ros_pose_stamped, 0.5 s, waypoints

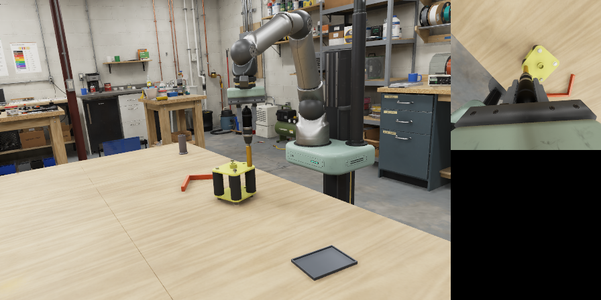R 531 224 235, 0 0 -100, 87 -50 0, 30. Base. Camera 1103 1093 426, -47 -85 -24, -86 50 -7
pose: {position: {x: 0.5305, y: 0.2236, z: 0.2347}, orientation: {x: 0.866, y: 0.500, z: 0.000, w: 0.001}}
gripper: {position: 0.0298}
base: {forward: 0.0000, left: 0.0000, turn_left: 0.000}

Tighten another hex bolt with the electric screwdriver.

pose: {position: {x: 0.5429, y: 0.2273, z: 0.2517}, orientation: {x: 0.866, y: 0.500, z: -0.001, w: 0.000}}
gripper: {position: 0.0009}
base: {forward: 0.0000, left: 0.0001, turn_left: 0.000}
